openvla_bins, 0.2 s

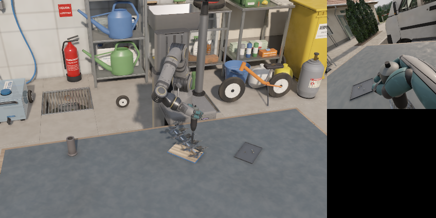R 175 21 1605, 77 22 60, 42 55 -72, 1, tips 13 29 103, 18 44 104, 3 40 103. Base. Camera 1843, 1 -86 -52

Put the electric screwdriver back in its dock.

129 122 124 128 128 128 0 128 128 128 128 128 128 128 128 128 128 128 128
